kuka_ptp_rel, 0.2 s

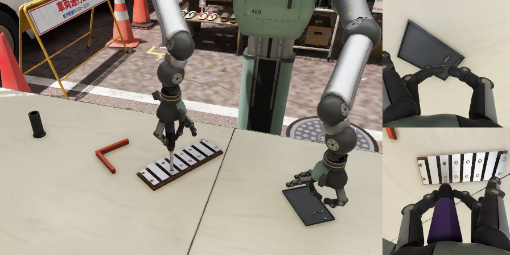R joints 103 21 -127 69 -67 23 -9, 632 -231 150, -5 -4 -100, -84 55 2, 21, tips 0 -21 144, 23 87 142, 0 17 144, -23 78 145. L joints 86 10 -131 37 -63 31 4, 673 248 50, -6 1 -100, 50 87 -2, 6, tips 0 13 129, 23 -102 129, 0 -11 131, -23 -102 129. Torso joints 751. Base. Camera 1503 81 808, -80 -23 -56, -28 96 1

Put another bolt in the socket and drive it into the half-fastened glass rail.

R: GRIP(6.2)
L: GRIP(6.0)
